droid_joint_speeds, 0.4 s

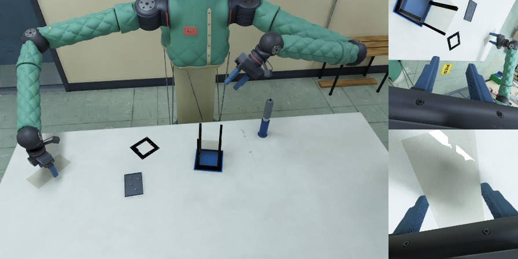R joints 67 80 -84 89 86 -73 -131, 678 -723 37, 0 0 -100, 63 77 0, 85. L joints 73 56 -59 133 -82 67 -95, 585 87 379, 13 -66 -74, 13 -73 67, 44. Torso joints 661. Base. Camera 1534 -140 1114, -69 5 -72, 8 100 -1

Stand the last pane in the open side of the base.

[0.11, 0.06, 0.14, 0.23, 0.01, -0.26, 0.17, 0.34, 0.00, 0.00, 0.00, 0.00, 0.00, 0.00, 0.00, 0.60, 0.000, 0.000, 0.000, 0.000]
